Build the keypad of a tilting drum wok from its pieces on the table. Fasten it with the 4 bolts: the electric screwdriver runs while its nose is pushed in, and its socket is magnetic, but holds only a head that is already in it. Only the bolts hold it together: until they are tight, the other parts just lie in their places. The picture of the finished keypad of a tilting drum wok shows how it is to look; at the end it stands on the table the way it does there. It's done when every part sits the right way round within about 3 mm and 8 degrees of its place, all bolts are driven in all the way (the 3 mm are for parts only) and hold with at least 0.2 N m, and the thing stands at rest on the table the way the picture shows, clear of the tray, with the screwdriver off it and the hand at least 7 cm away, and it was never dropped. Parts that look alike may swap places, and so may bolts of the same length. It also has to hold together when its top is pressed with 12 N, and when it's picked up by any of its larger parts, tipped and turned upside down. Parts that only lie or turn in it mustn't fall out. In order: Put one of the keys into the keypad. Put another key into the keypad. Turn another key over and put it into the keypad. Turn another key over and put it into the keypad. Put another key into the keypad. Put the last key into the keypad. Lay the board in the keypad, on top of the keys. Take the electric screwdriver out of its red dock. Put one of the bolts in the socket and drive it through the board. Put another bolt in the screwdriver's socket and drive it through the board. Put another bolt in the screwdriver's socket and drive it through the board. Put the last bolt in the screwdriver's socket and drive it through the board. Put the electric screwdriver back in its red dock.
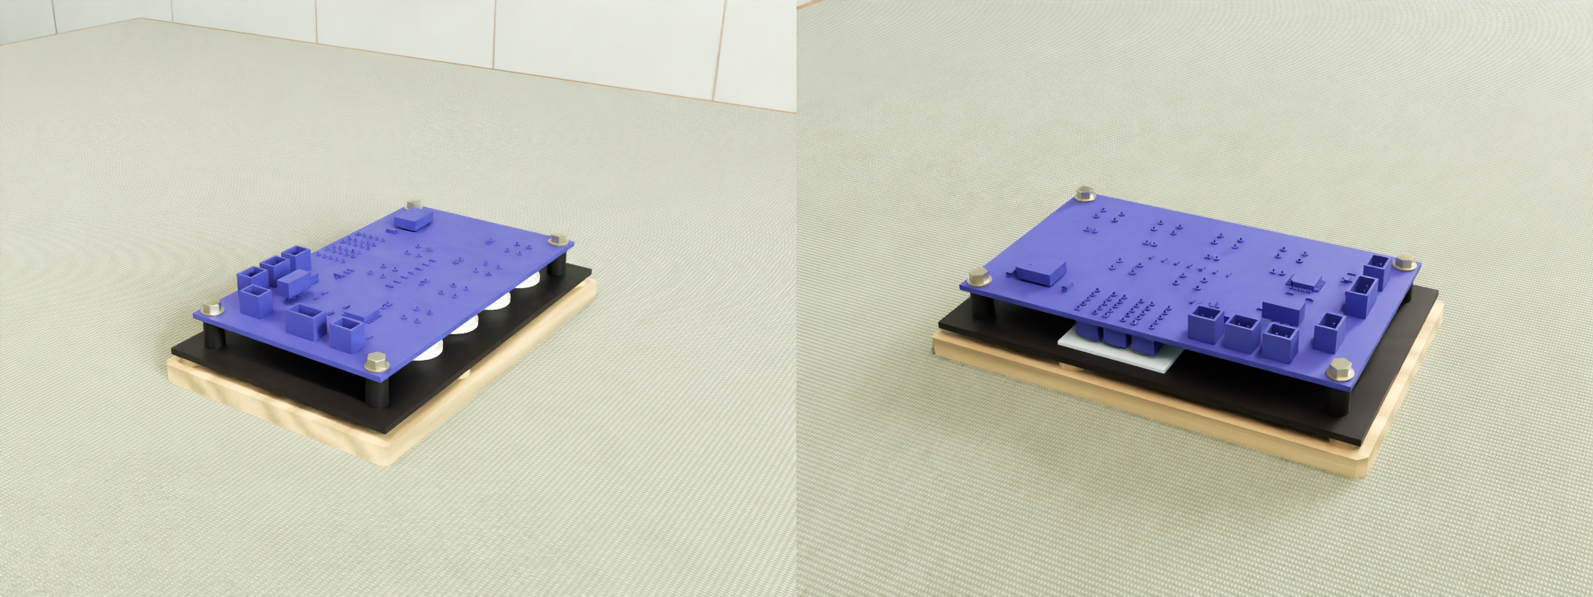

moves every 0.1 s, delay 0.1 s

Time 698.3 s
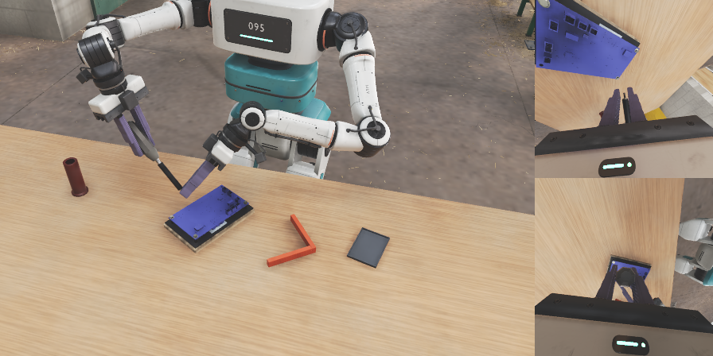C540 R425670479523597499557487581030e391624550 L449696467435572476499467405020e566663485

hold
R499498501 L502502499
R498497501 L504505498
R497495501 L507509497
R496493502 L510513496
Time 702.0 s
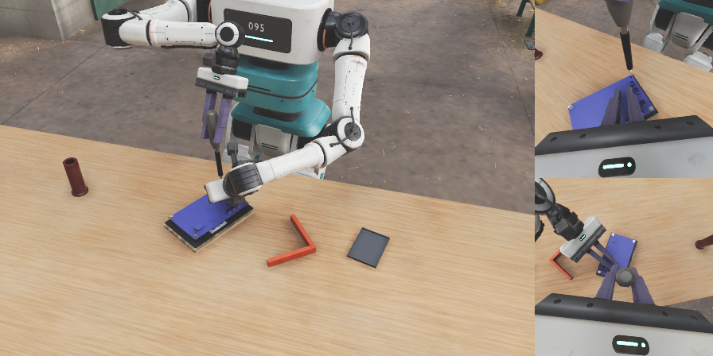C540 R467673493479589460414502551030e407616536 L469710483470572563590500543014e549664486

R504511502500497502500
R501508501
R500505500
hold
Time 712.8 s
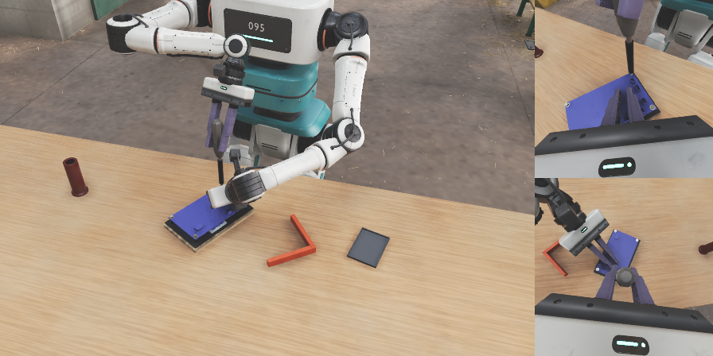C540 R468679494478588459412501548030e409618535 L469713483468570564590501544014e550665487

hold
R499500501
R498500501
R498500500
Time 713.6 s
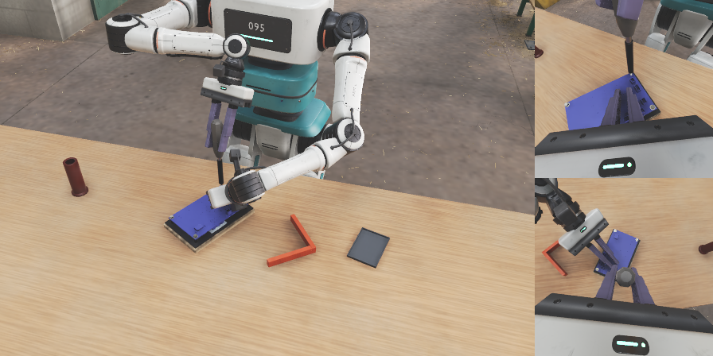C540 R468680494478588459412501548030e408619535 L469713483468570564590501544014e550665487

R501501500
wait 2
R500499500
hold
Re501483501 Le506487492
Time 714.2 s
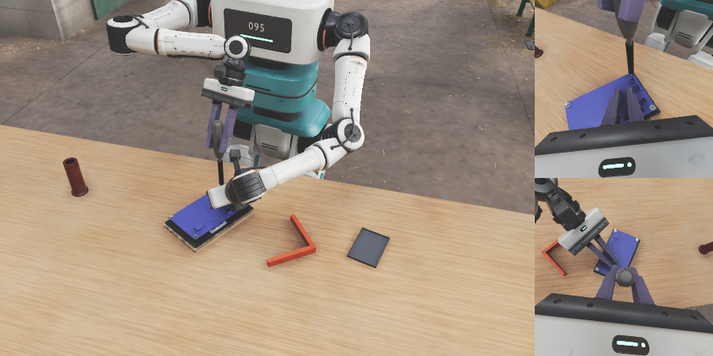C540 R468680494478588459412500548030e409619535 L469713483468570564590501544014e550665487

hold
hold
hold
hold
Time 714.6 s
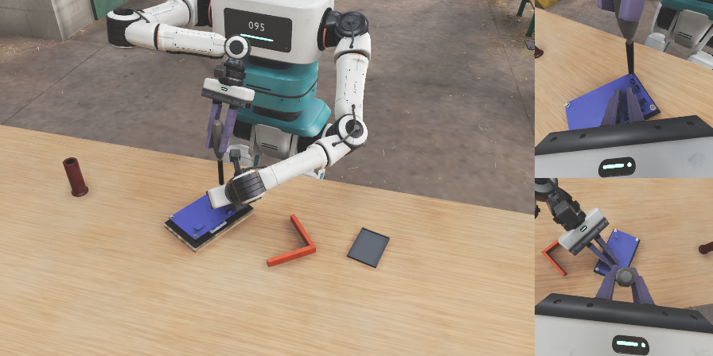C540 R468680494478588459412500548030e409615535 L469713483468570564590501544014e551662485

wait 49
R500501500
R500504500
R500506500
R500506500
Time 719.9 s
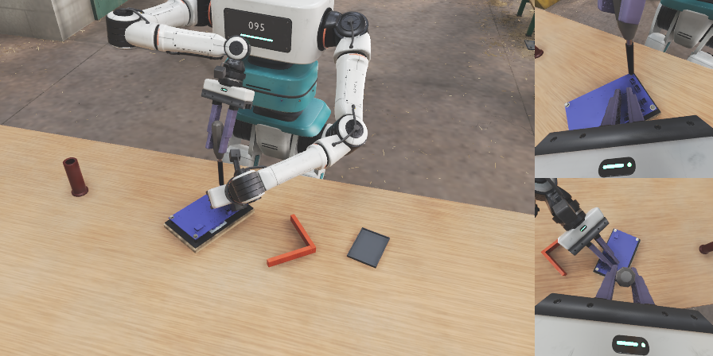C540 R468681494478588459412500548030e409615535 L469713483468570564590501544014e551662485

R500506500
R500507500
R500505500
hold
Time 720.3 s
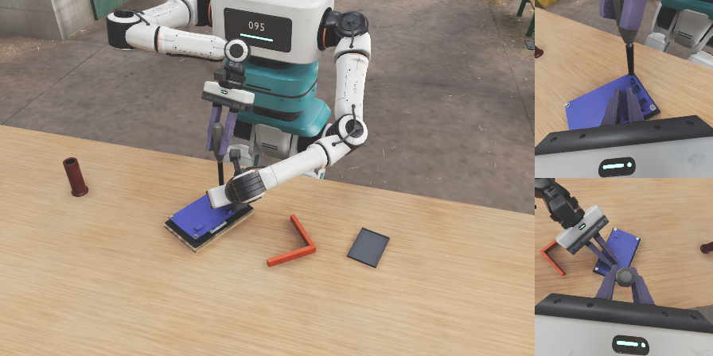C540 R468682494478588459412500548030e409616535 L469713483468570564590501544014e551662485

hold
R500505500
R500506500
hold
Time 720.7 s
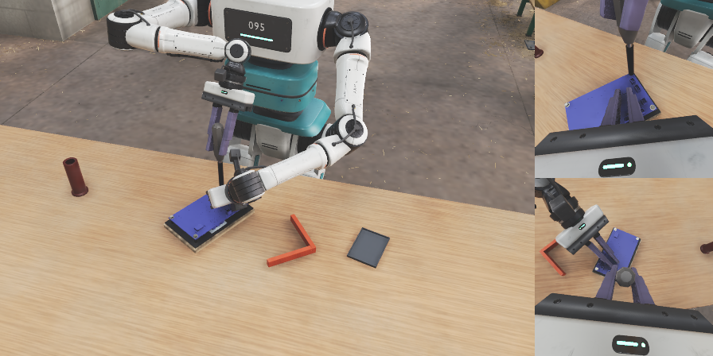C540 R468683494477588458412500548030e409616535 L469713483468570564590501544014e551662485

hold
R500505500
R500506500
hold
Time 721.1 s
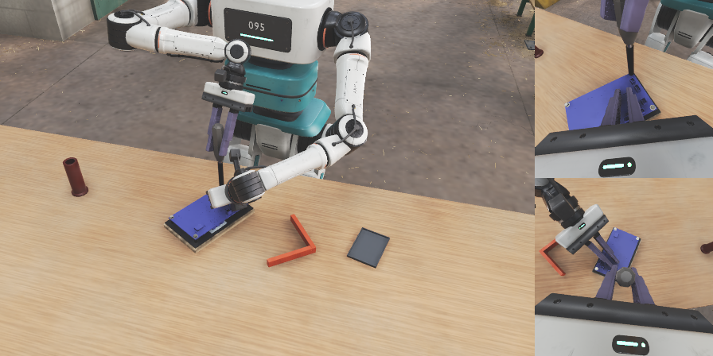C540 R468683494477588458412500548030e409616535 L469713483468570564590501544014e551662485

hold
R500506500
hold
R500506500
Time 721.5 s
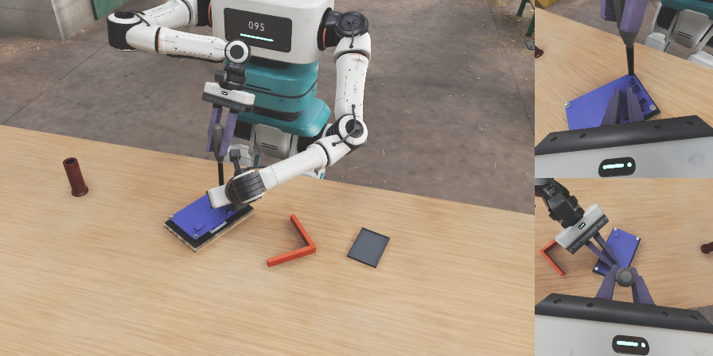C540 R468683494477588458412500548030e409616535 L469713483468570564590501544014e551662485

hold
R500506500
hold
R500506500
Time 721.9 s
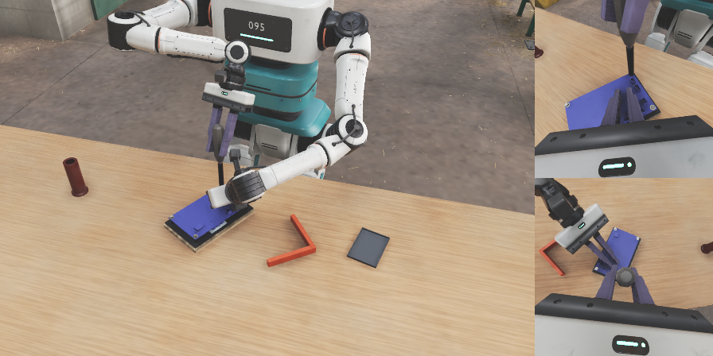C540 R468683494477588458412500548030e409616535 L469713483468570564590501544014e551662485

hold
R500506500
hold
R500506500
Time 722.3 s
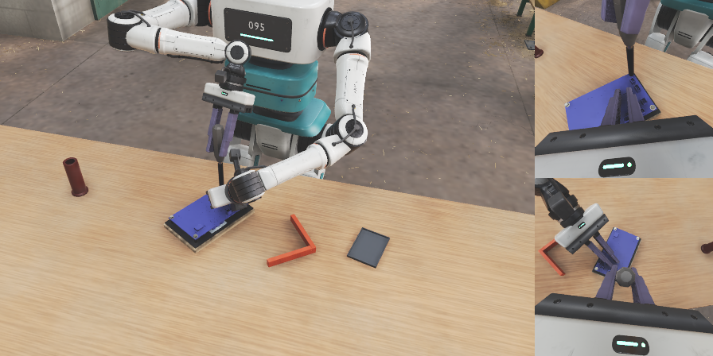C540 R468683494477588458412500548030e409616535 L469713483468570564590501544014e551662485

hold
hold
R500506500
hold
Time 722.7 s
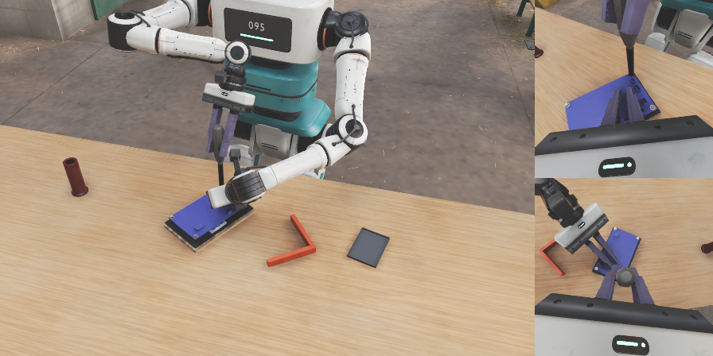C540 R468684494477588458412500548030e409617535 L469713483468570564590501544014e551662485

hold
R500506500
hold
hold
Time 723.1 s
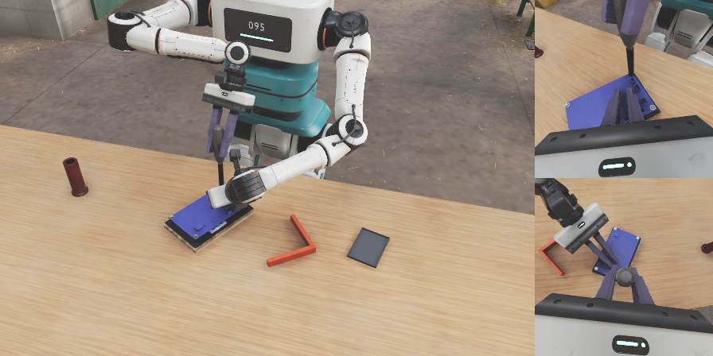C540 R468684494477588458412500548030e409617535 L469713483468570564590501544014e551662485

hold
hold
R500506500
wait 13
Re502485501
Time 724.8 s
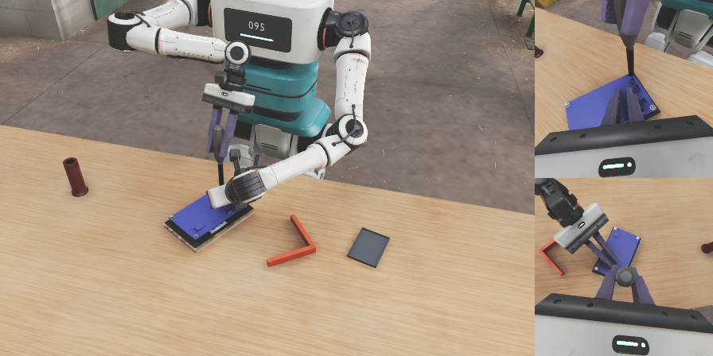C540 R468684494477588458412500548030e409617535 L469713483468570564590501544014e551662485

hold
hold
hold
hold
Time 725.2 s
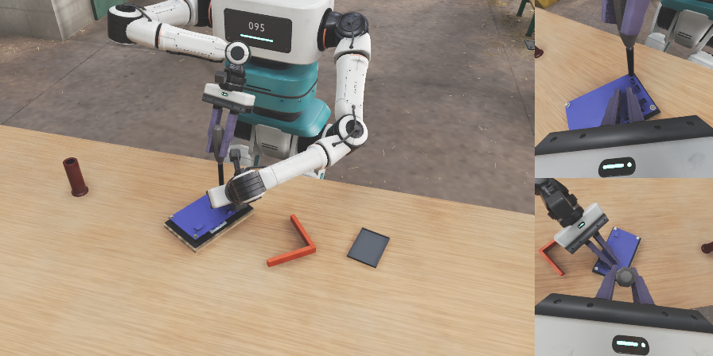C540 R468684494477588458412500548030e410612535 L469713483468570564590501544014e551662485

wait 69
R500505500
R500502500
R500498500
R500493500
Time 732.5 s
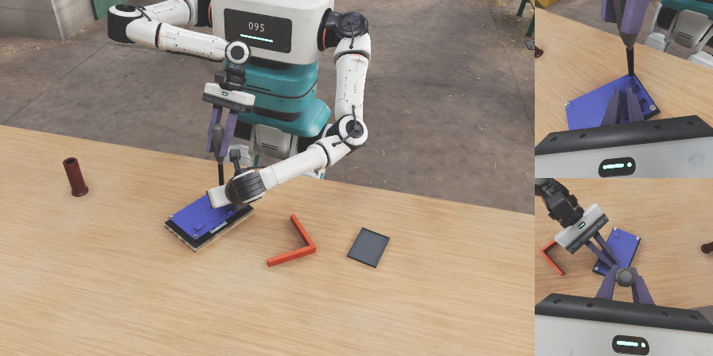C540 R468683494477588458412500548030e410612535 L469713483468570564590501544014e551662485

R500489500
R500483500
R499483501
R498488500 L500500500
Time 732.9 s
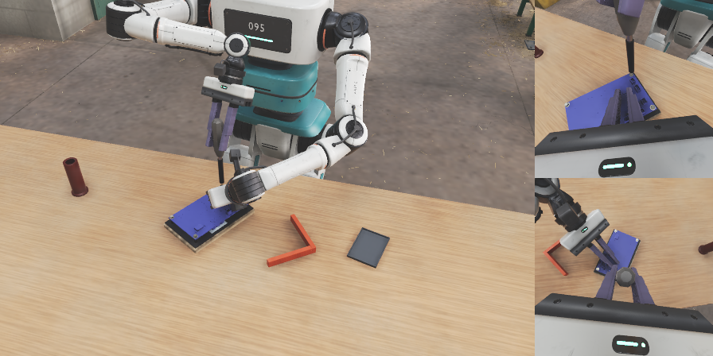C540 R468677494478588459412501548030e409609536 L469713483468570564590501544014e551662485

R495492499 L501496500
R488493500500502500500 L504490499498502501500
R480492502500503500500 L509484496495503502521
R470490502500504500500 L516481494490506503500
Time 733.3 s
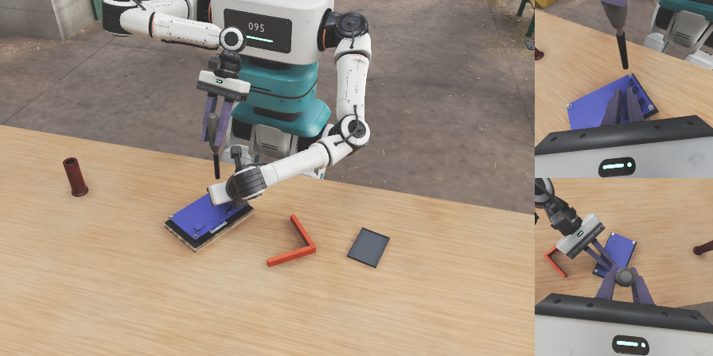C540 R463674494477588459413501550030e405607539 L471709482468572562591504542014e554661484

R462489501501505500500 L523480492486509503500
R454490502501507500500 L532480488482512504500
R449490503500507500500 L539480485479516505500
R447490503500507501500 L542480484477518504500
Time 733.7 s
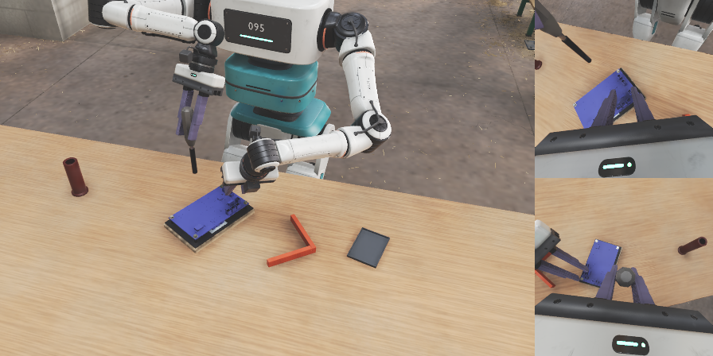C540 R443670495474589462418501558030e392606551 L485700477473585545596519522035e569655481

R447490502501508501500 L544481483476519503500
R447491502501508500500 L545480482476520501500
R447491502500508500500 L546480482477521499500
R447491503500508501500 L545479482477522497500
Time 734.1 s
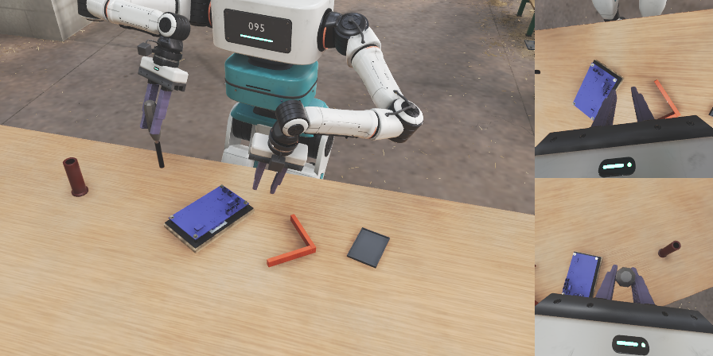C540 R420666496470589466425501567030e381608566 L505692469480596518596522484035e586647483

R447490503500507501500 L544479482478522496500
R448490502500507500500 L543480482479521494500
R447490502500508500500e491500525 L541481483480519493500
R447490502500508501500 L534483486484516494500
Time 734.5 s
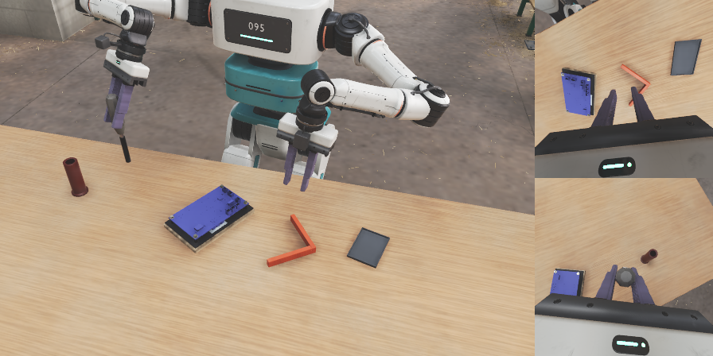C540 R396662497467590470434500575030e376609579 L523683461489599490586504450035e600638488

R448490502499507501500 L527486489488513494500
R449492503499507501500 L519491493491510495500
R452493503500507501500 L512494495494506497500
R459496502500506501500 L506497498
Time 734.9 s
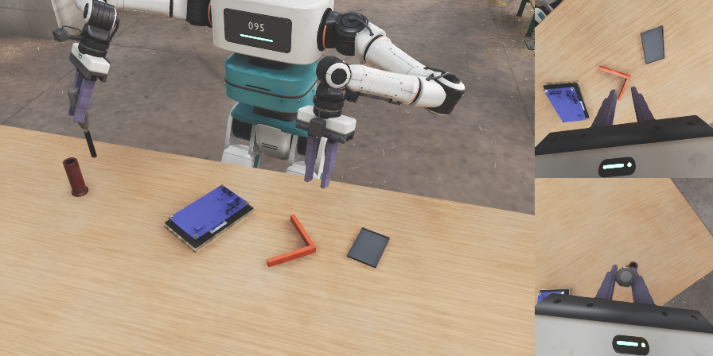C540 R373658498463589474442500581030e374610586 L533678458493597476577490437035e607635492

R466499501499505501500
R474502501499504501500
R483504501
R491505501500501501500
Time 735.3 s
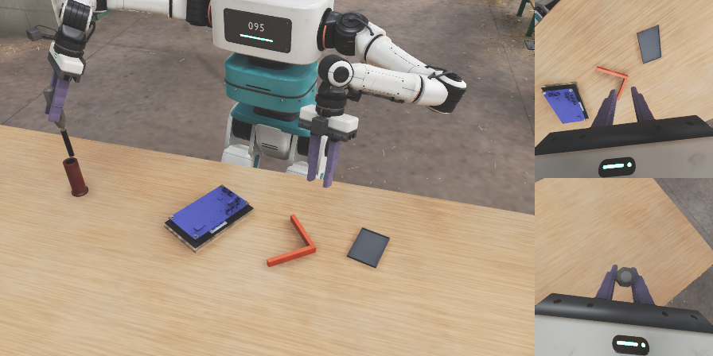C540 R362659499461589475447500585030e373612588 L533678458493597476577490437035e607635492

R497504501
R500502500
hold
hold
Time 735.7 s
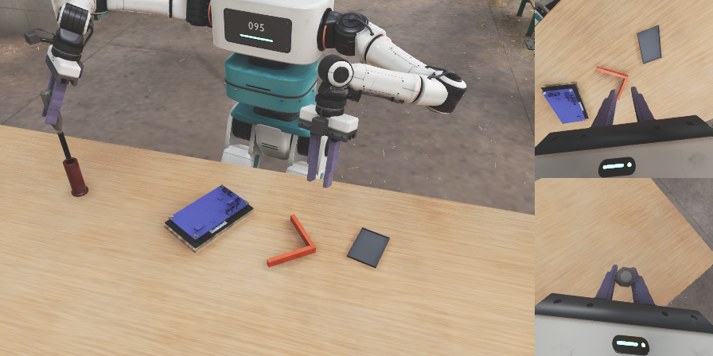C540 R361661499460588475447500585030e373612588 L533678458493597476577490437035e607635492

hold
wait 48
R501501500
R501505500
R500510500
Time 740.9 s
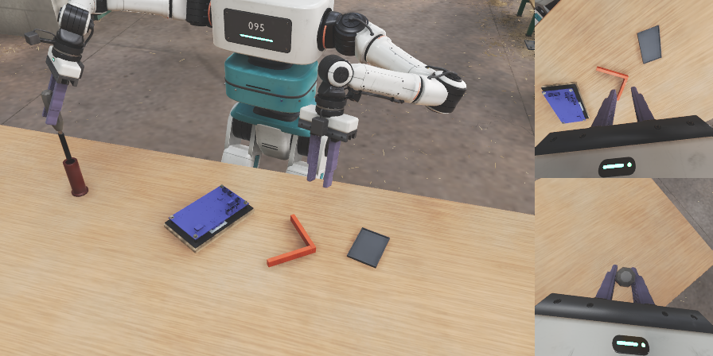C540 R361662499460588475447500585030e373612588 L533678458493597476577490437035e607635492

R500515501
R500519501
R500523500
R501527500
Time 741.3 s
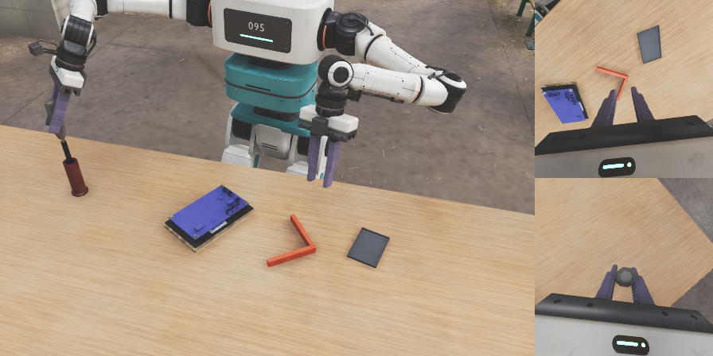C540 R361671499460588475447500585030e372616589 L533678458493597476577490437035e607635492

R501528500
R500527500
R500524500
R501521501
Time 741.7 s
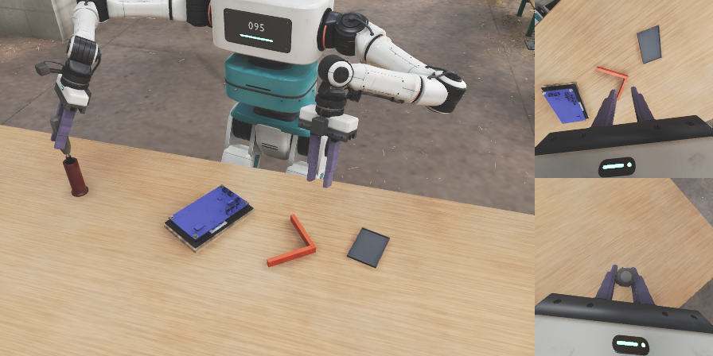C540 R361683499460588475447500585030e372620588 L533678458493597476577490437035e607635492

R501516500
R500512501
R500508500
R500506500
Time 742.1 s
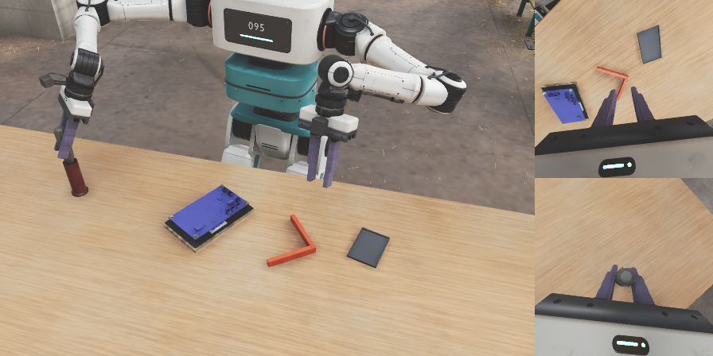C540 R361689499460588475447500585030e372622588 L533678458493597476577490437035e607635492

R500503500
R501502500
hold
hold
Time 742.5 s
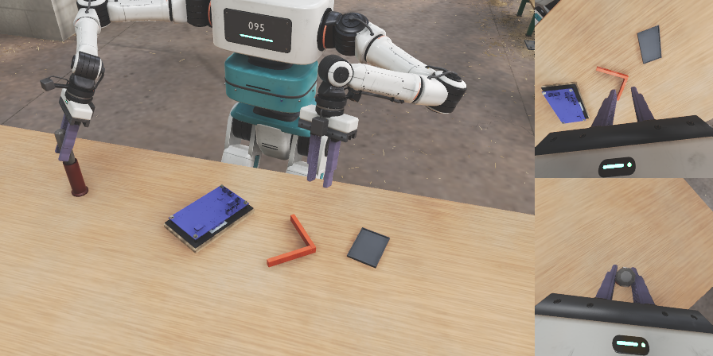C540 R361690499460588475447500585030e372622588 L533678458493597476577490437035e607635492

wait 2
Re500516503
Le499500499
Re500506502
hold
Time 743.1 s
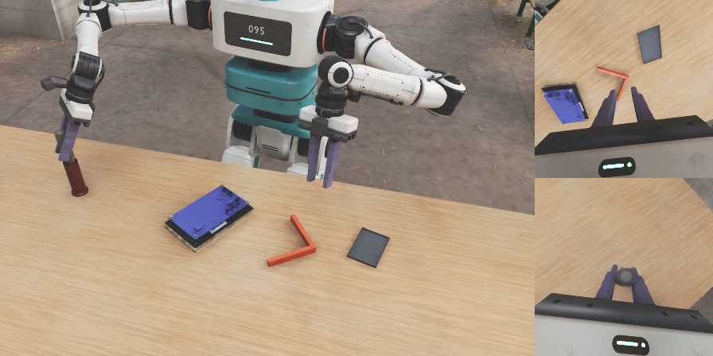C540 R361690499460588475447500585030e372626588 L533677457493597476577490437035e607635492

hold
hold
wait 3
R500501500500501499528
hold
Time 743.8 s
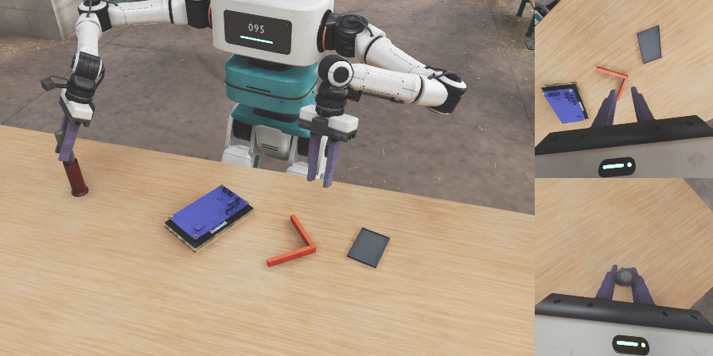C540 R361690499460588475447500585030e372626588 L533678458493597476577490437035e607635492

hold
hold
hold
hold
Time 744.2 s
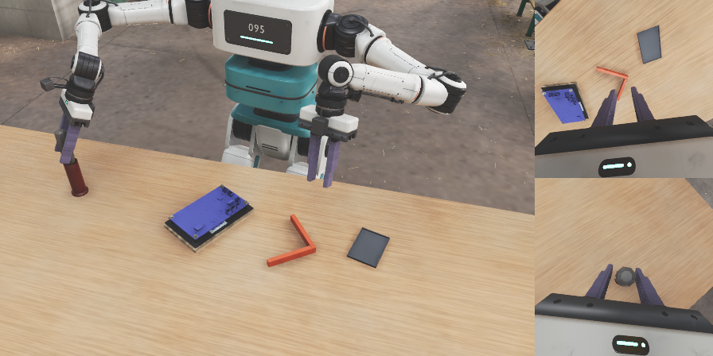C540 R361691499461589476448500585058e372626588 L533678458493597476577490437035e607635492

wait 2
R500498500
R500495500
R500490500
R500484500
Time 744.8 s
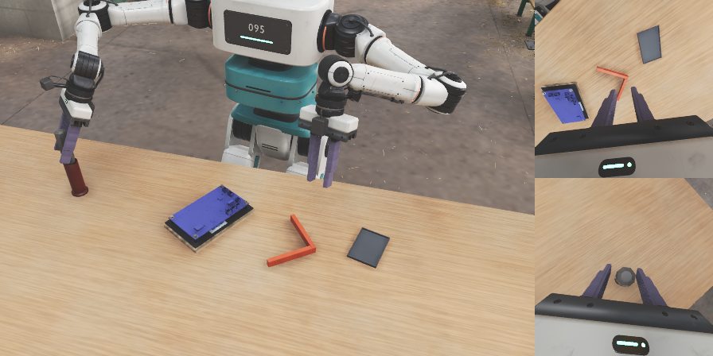C540 R361689499461589476448500585058e372626588 L533678458493597476577490437035e607635492

R500479500
R500474500
R500470500
R500467499
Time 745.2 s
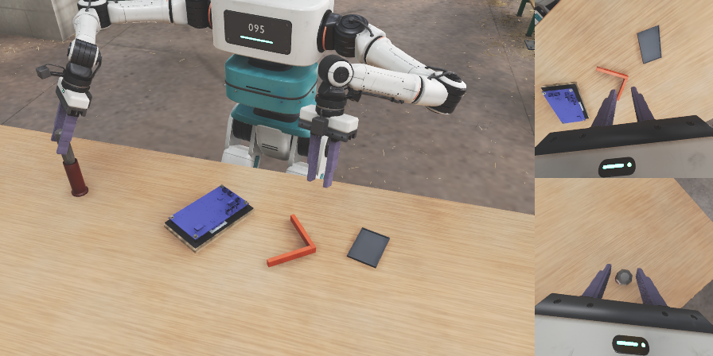C540 R361679499461589475448501585058e372622588 L533678458493597476577490437035e607635492

R500466499
R500464499
R500465500
R501470500
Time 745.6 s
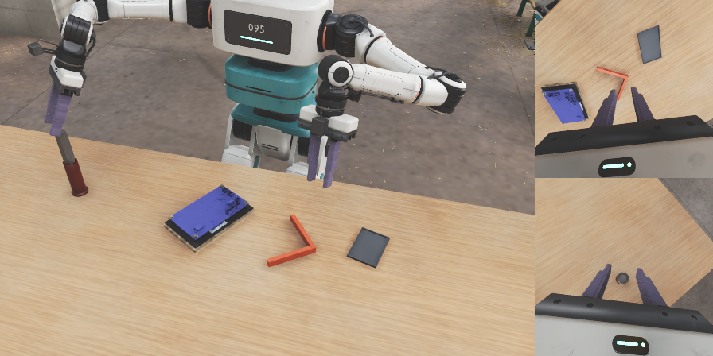C540 R361664498461589475448501585058e373618587 L533678458493597476577490437035e607635492

R500477501
R500483500
R500490500
R500496500
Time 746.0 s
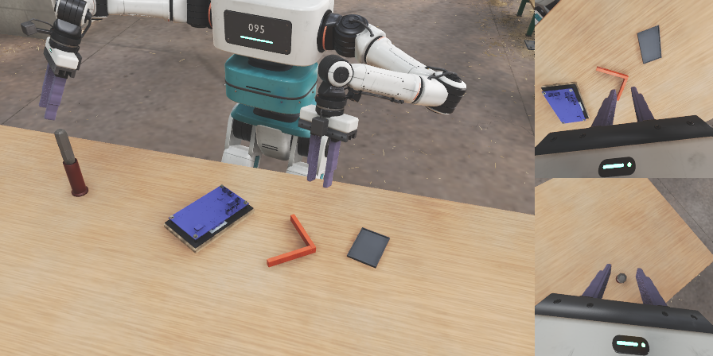C540 R361654498461589475448501585058e373615586 L533678458493597476577490437035e607635492

hold
hold
hold
hold
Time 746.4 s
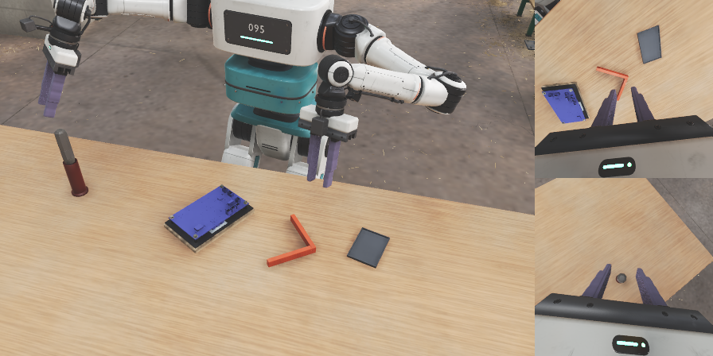C540 R361654499461589475448500585058e373615586 L533678458493597476577490437035e607635492

hold
hold
hold
hold
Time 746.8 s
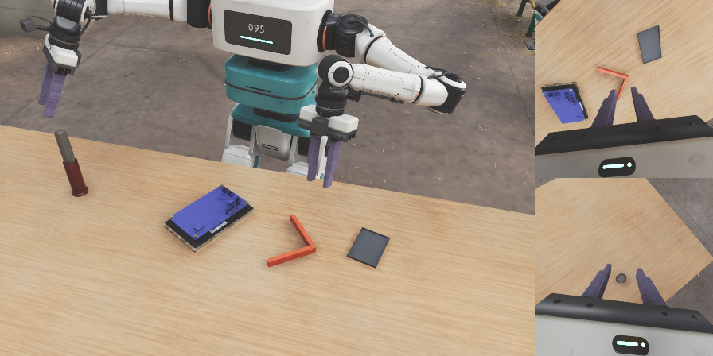C540 R361654499461589476448500585058e373615586 L533678458493597476577490437035e607635492

hold
hold
hold
hold
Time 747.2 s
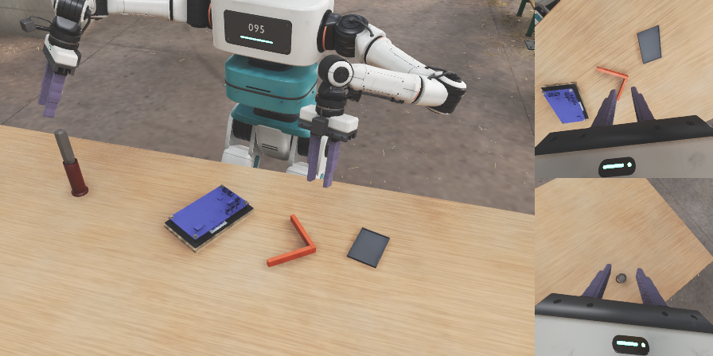C540 R361654499461589476448500585058e373615586 L533678458493597476577490437035e607635492

done
